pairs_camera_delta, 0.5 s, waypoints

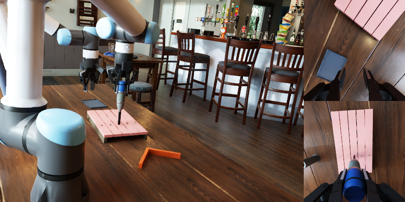R -127 -56 1199, -10 96 28, 93 -1 37, 35. L -322 -75 1467, -10 96 26, -49 18 -85, 43. Camera 1239, 10 -96 -27

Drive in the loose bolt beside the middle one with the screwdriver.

R: position x=+4 y=-13 z=-2 rotation rx=+0.3 ry=+0.0 rz=-0.1 grip=-35 | L: position x=+0 y=+0 z=+0 rotation rx=+0.2 ry=+0.0 rz=+0.2
